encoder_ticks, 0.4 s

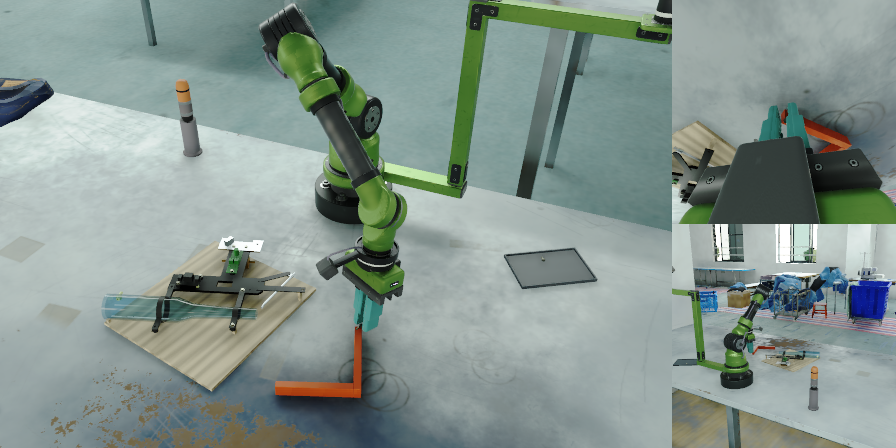R joints 13 40 52 115 -67 56 -97, 354 172 32, 10 -5 -99, 46 89 0, 12. Camera 1054 430 787, -73 -33 -60, -41 91 0
2197,2501,2644,3355,1282,2684,948,12

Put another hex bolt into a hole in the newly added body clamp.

2021,2434,2523,3444,1060,2658,1254,12
